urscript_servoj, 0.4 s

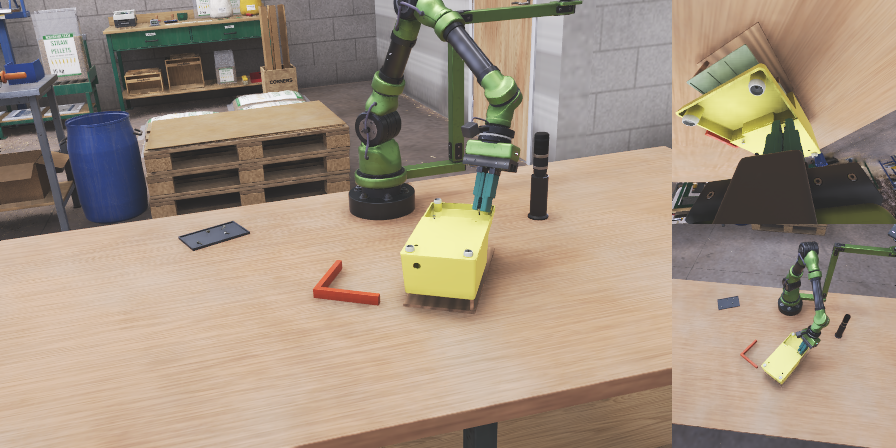R joints -39 18 -16 111 -41 55 -105, 406 92 137, 28 -32 -91, 75 66 0, 6. Camera 1510 -410 604, -91 17 -38, 21 97 -7
servoj([-0.6761, 0.3123, -0.2795, 1.9310, -0.7101, 0.9642, -1.8272])
rq_move(239)

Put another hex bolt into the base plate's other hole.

servoj([-0.6697, 0.3140, -0.2810, 1.9343, -0.7078, 0.9543, -1.8284])
rq_move(255)
